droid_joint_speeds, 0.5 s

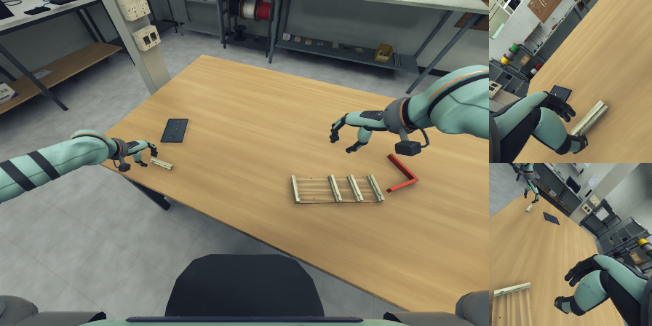R joints 47 93 -30 132 104 -66 41, 421 -246 252, 0 0 -100, 82 58 0, 30, tips 13 18 104, 18 61 106, 4 60 106. L joints 36 79 -46 103 77 -44 28, 505 354 63, 1 1 -100, -93 37 0, 36, tips 13 -15 104, 18 -64 105, 3 -64 105. Torso joints 229. Base. Head 0 48. Camera 143 0 580, 56 0 -83, 0 -100 0

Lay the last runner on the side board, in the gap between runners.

[0.00, 0.00, 0.00, 0.00, 0.00, 0.00, 0.00, 0.64, 0.000, 0.000, 0.000, 0.000, 0.000, 0.000, 0.000, 0.000, 0.000, 0.01, -0.28, -0.05, -0.01, -0.39, -0.13, 0.28, 0.55, 0.000, 0.000, 0.000, 0.000, 0.000, 0.000, 0.000, 0.000, 0.000, 0.000, 0.000, 0.000, 0.000, 0.00, 0.00]
